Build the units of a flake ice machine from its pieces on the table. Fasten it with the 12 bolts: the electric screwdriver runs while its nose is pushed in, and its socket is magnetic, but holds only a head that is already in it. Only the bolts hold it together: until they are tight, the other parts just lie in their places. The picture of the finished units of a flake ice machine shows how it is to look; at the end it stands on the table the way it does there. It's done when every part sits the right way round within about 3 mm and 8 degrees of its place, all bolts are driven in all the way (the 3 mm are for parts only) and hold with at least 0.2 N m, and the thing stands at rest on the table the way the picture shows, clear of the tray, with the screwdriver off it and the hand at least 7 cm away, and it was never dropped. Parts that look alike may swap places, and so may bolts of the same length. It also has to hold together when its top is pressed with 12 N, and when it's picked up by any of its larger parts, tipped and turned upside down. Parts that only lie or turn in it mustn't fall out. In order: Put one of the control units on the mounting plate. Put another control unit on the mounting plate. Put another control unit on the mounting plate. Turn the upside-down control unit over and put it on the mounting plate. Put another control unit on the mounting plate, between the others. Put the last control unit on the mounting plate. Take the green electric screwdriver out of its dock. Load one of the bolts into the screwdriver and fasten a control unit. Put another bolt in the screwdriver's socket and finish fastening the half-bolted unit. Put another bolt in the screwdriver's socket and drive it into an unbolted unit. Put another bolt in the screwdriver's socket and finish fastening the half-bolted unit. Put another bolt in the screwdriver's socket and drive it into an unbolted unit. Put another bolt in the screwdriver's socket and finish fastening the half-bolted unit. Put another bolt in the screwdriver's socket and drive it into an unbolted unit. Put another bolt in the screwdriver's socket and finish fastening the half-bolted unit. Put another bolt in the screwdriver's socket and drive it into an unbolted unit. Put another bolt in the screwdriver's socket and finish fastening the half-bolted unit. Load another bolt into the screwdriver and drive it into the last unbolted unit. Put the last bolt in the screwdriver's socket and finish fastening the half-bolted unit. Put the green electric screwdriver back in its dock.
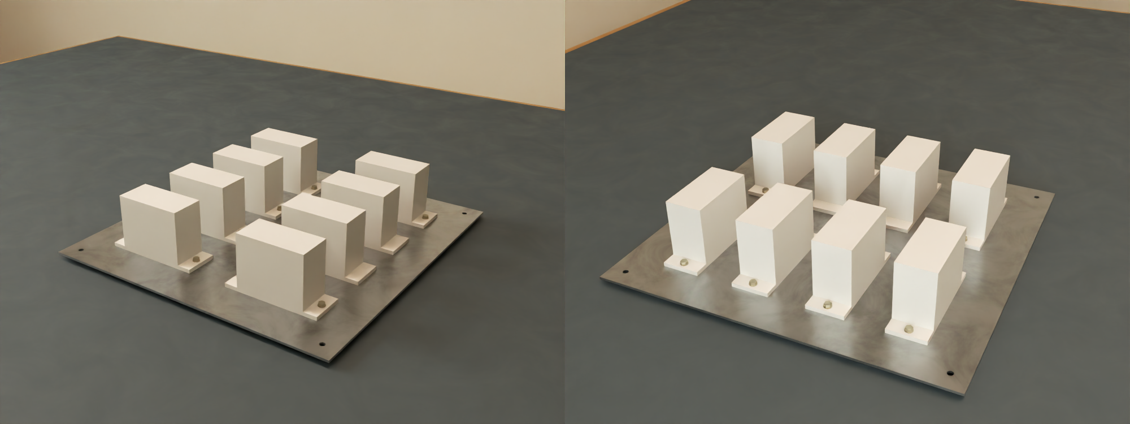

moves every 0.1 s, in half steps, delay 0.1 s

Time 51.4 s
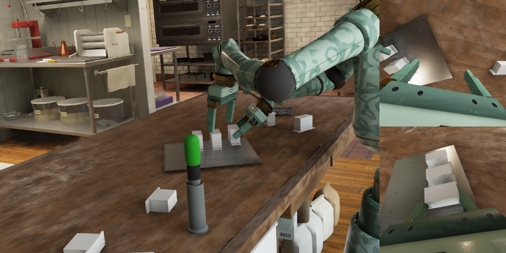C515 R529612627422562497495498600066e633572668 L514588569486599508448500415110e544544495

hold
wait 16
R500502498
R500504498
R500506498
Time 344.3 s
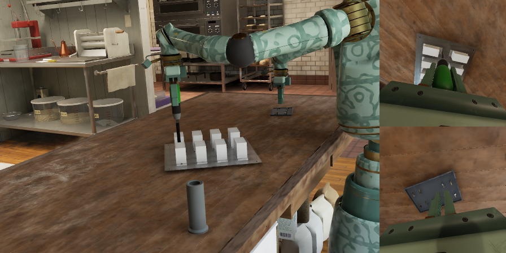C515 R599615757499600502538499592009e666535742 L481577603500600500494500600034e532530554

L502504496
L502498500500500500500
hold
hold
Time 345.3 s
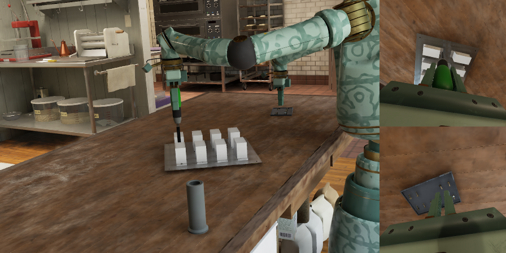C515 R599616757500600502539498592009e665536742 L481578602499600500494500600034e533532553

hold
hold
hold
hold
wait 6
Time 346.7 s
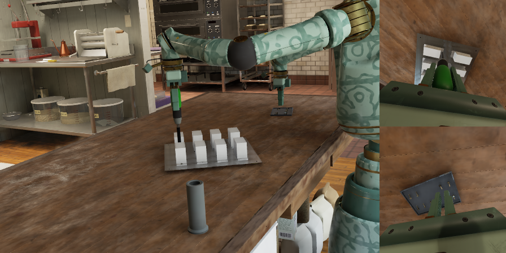C515 R599616757500600502539498592009e665536742 L481579601499600500494500600034e533532552

L502500494
L502500498
L502500500
L502500500
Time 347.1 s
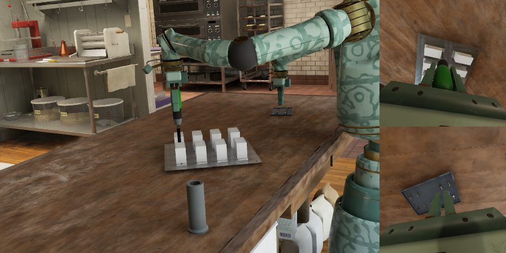C515 R599616757500600502539498592009e665536742 L481579601499600500494500600034e533532551

L500500500
hold
L502498500
L502498500
hold
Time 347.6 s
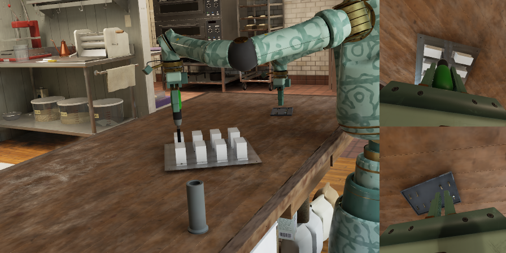C515 R599616757500600502539498592009e665536742 L481580601499600500494500600034e533533551

L500498500
L500500500
hold
L502500500
L502502498
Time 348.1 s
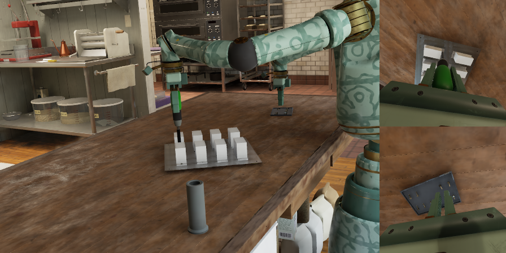C515 R599616757500600502539498592009e665536742 L481581601499600500494500600034e533533552

L502502498
L502500500
L502500500
L502502500
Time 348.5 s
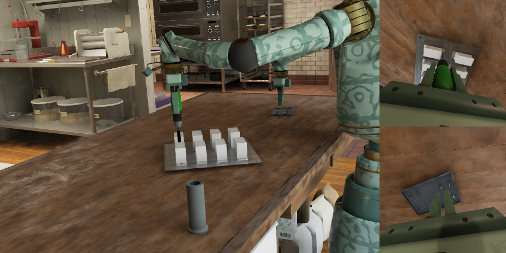C515 R599616757500600502539498592009e665536742 L481581601499600500494500600034e533533551

L502502500
L502502500
L502498500
hold
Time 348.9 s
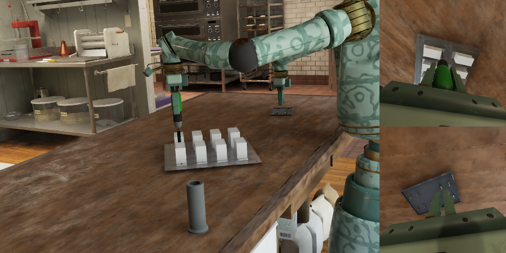C515 R599616757500600502539498592009e665536742 L482582601499600500494500600034e533534551

hold
hold
hold
hold
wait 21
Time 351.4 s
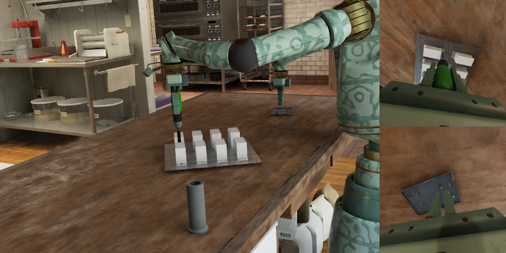C515 R599616757500600502539498592009e665536742 L482582601499600500494500600034e533534551

hold
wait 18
L502498500500500500500
L502502500
L502506500
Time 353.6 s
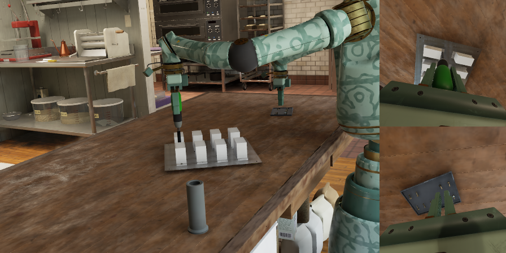C515 R599616757500600502539498592009e665536742 L482582601499600500494500600034e533534551

L502508500
L500508500
hold
L500506498
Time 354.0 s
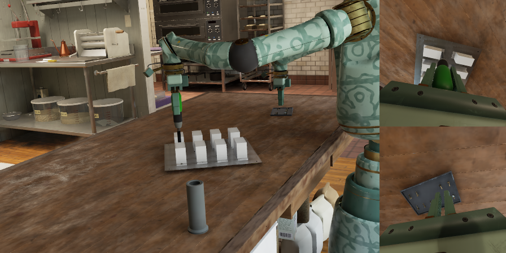C515 R599616757500600502539498592009e665536742 L482582601499600500494500600034e534534552

L502506498
hold
hold
hold
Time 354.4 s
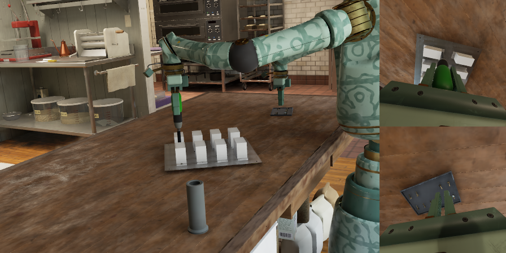C515 R599616757500600502539498592009e665536742 L482582601499600500494500600034e534534551

hold
L500508500
hold
L502508500
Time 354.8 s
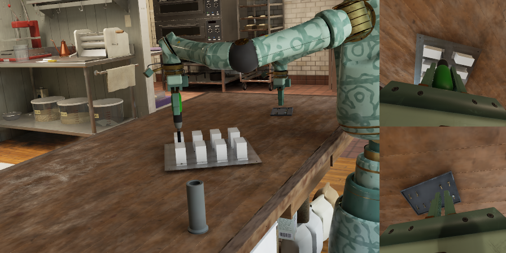C515 R599616757500600502539498592009e665536742 L482583601499600500494500600034e534534552

L502508498
hold
L500508498
hold
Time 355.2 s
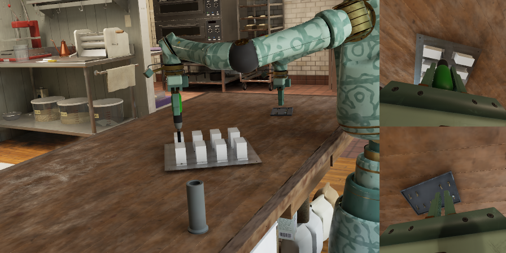C515 R600616757500600502539498592009e665536742 L482583601499600500494500600034e534534551

R498504500500502500500 L502508500
R498508500500504500500 L502510500
R498510500500506500500
R496510498500506500500
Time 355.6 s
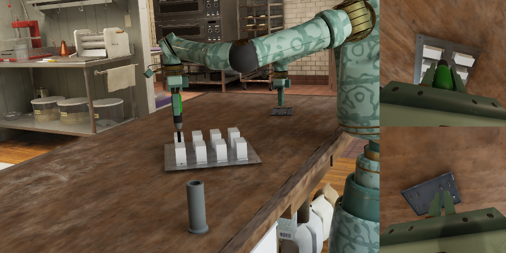C515 R599618757500600502541498591009e664537742 L482583601499600500494500600034e534534552

R496510498500504500500
R498508500500502500500
R498508500500502500500
R498510498 L500510498
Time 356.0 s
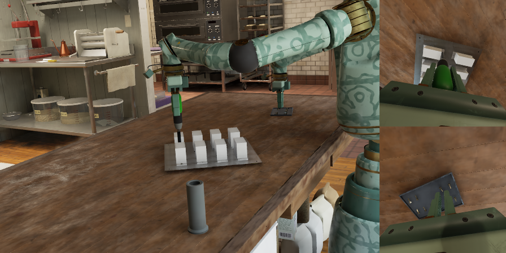C515 R599619757500600502543498590009e664538741 L482583601499600500494500600034e534534552

R500508498
R500506500
R500504500 L502508500
R500504500
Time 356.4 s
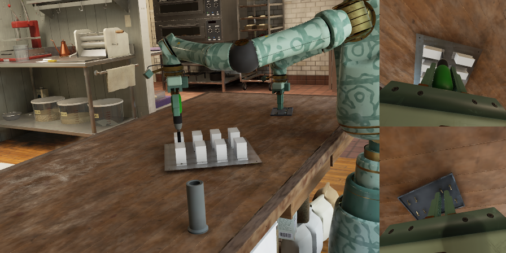C515 R599621757500600502544498590009e663539741 L482583601499600500494500600034e534534552

R500504500
R500506500 L500510498
hold
R498504498
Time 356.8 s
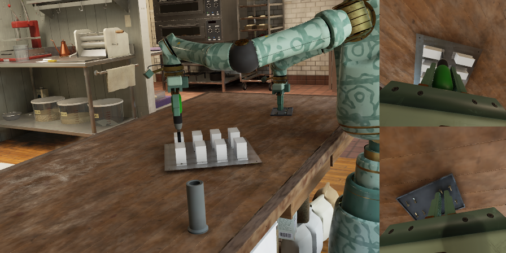C515 R599622757500600502544498590009e663539741 L482583601499600500494500600034e534534552

R498506498
R500500500 L502510500
hold
R498500500
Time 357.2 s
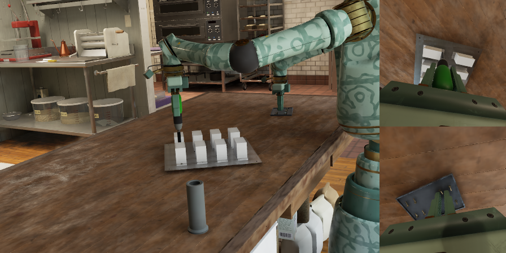C515 R599622757500600502544498590009e663539741 L482584601499600500494500600034e534535552

hold
hold
hold
R498500498500500500503
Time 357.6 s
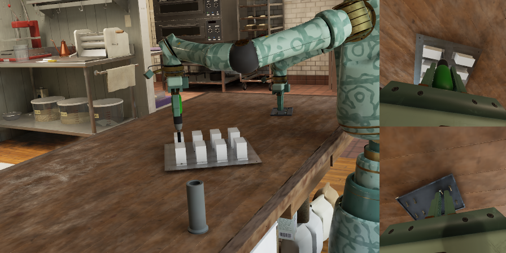C515 R599622757500600502544498590009e663539741 L482584601499600500494500600034e534535552

R500500498500500500503
R500500500500500500495 L500510500
hold
hold
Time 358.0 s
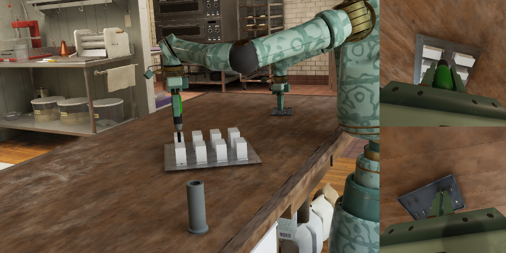C515 R599622757500600502544498590005e663539741 L482584601499600500494500600034e534535552

R498500500
R496500500
R494500502
R494500504
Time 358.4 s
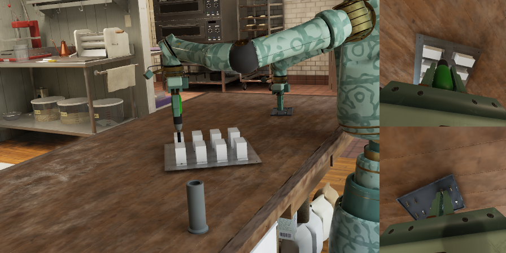C515 R598622757500600502544498590005e662540741 L482584601499600500494500600034e534535552

hold
R498500500500500500495
L502510500
hold
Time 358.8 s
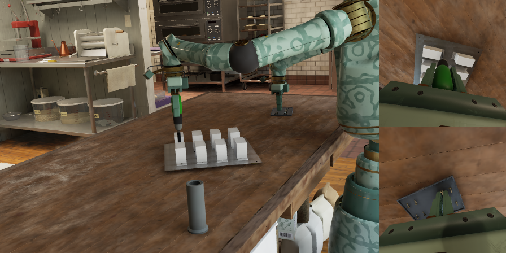C515 R598622758500600502544498590002e661540740 L482584601499600500494500600034e534535552

hold
hold
hold
hold
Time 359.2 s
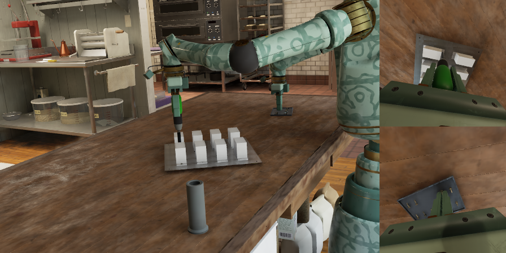C515 R598622758500600502544498590002e661540740 L482584601499600500494500600034e534535552

hold
hold
hold
hold
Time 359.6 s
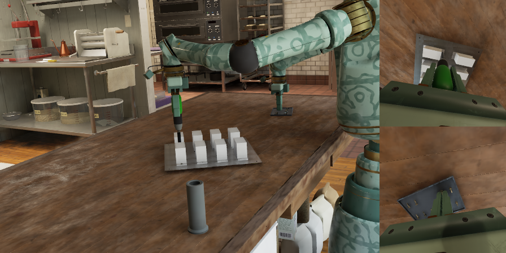C515 R598622758500600502544498590002e661540740 L482584601499600500494500600034e534535552

hold
hold
hold
hold
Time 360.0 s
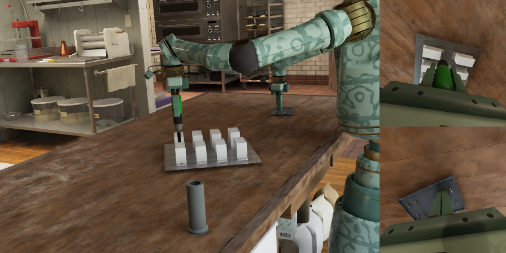C515 R598622758500600502544498590002e661540740 L482584601499600500494500600034e534535552

hold
hold
hold
hold
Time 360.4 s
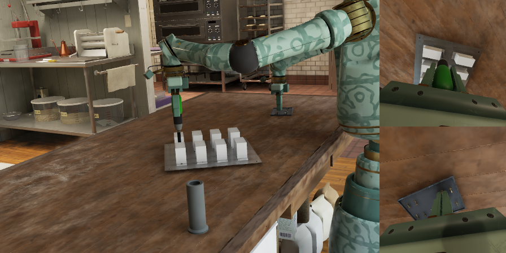C515 R598622758500600502544498590002e661540740 L482584601499600500494500600034e534535552

hold
hold
hold
hold
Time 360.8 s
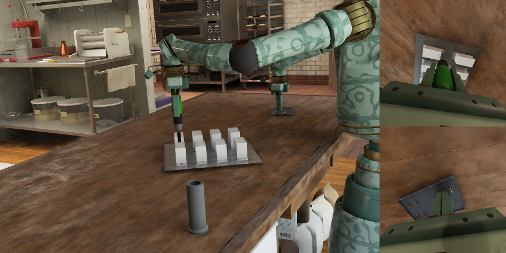C515 R598622758500600502544498590002e661540740 L482584601499600500494500600034e534535552

hold
hold
hold
hold
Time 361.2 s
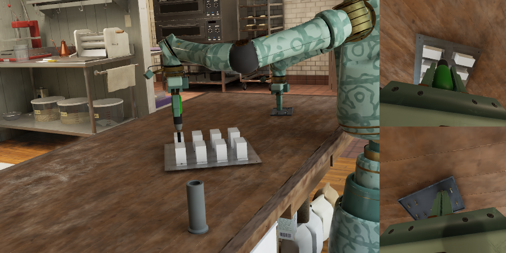C515 R598622758500600502544498590002e661540740 L482584601499600500494500600034e534535552

hold
hold
hold
hold
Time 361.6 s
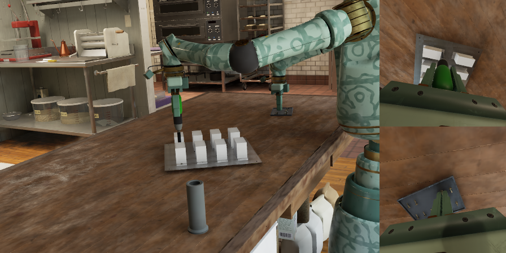C515 R598622758500600502544498590002e661540740 L482584601499600500494500600034e534535552

hold
hold
hold
hold
